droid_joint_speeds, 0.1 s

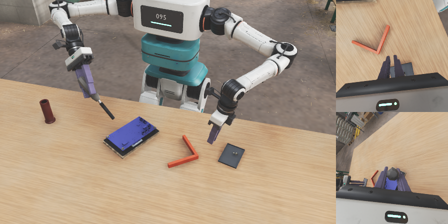R joints 85 58 -83 111 -94 46 -116, 549 -122 235, 47 57 -67, 0 -77 -64, 30. L joints 61 72 -68 102 -91 80 106, 428 358 74, 1 -18 -98, -98 19 -5, 14. Torso joints 341. Base. Camera 1254 525 893, -71 -31 -64, -41 91 1

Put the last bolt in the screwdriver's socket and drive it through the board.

[0.00, -0.01, 0.00, -0.01, 0.01, 0.00, -0.01, 1.00, -0.08, 0.28, -0.04, 0.00, -0.25, 0.04, -0.36, 0.89, 0.000, 0.000, 0.000, 0.00]
